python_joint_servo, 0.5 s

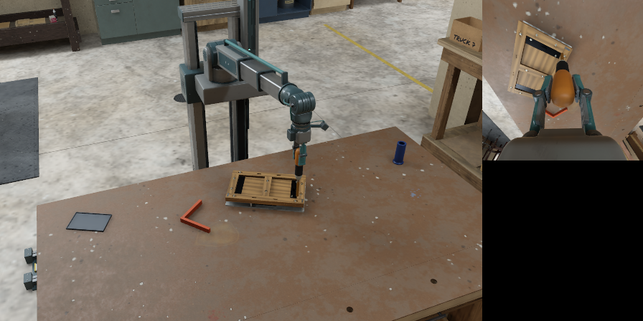R joints -5 97 165 165 0 -96 93, 833 63 236, 1 0 -100, 100 4 1, 34. Torso joints 640. Base. Camera 2134 -567 1209, -79 25 -56, 31 95 -2
arm.servo_j([-0.080, 1.690, 0.165, 0.165, 0.003, -1.684, 1.615])
arm.gripper.move(0.034)
torso.move(0.640)
base.move(0.000, 0.000, 0.000)

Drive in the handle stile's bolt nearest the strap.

arm.servo_j([-0.065, 1.686, 0.169, 0.169, -0.006, -1.676, 1.600])
arm.gripper.move(0.000)
